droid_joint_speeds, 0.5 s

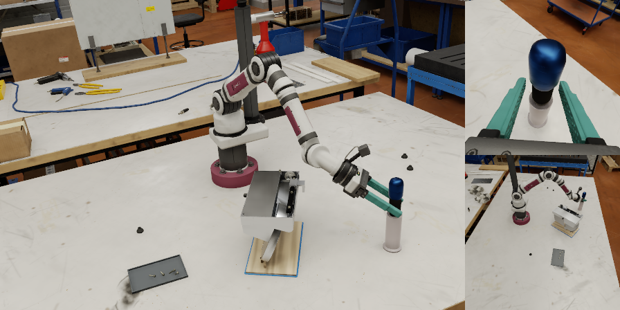R joints -9 51 89 97 40 35, 587 224 132, 57 63 -53, 75 -67 1, 50. Camera 1382 -471 818, -85 29 -45, 37 92 -10

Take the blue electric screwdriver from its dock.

[-0.01, 0.00, 0.00, 0.00, -0.02, 0.01, 0.89]
